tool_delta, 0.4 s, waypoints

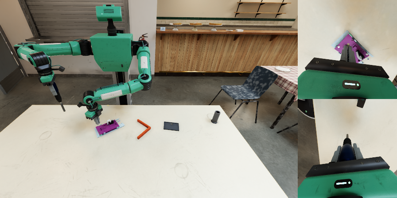R -585 451 733, 3 100 1, 37 0 -93, 37. L -351 677 694, 5 100 -1, 37 -1 93, 3. Base. Camera 1510, 1 56 83, 100 -1 0

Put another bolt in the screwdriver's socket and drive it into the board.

R503502499500500500463 L491499484494526513498 B500500500
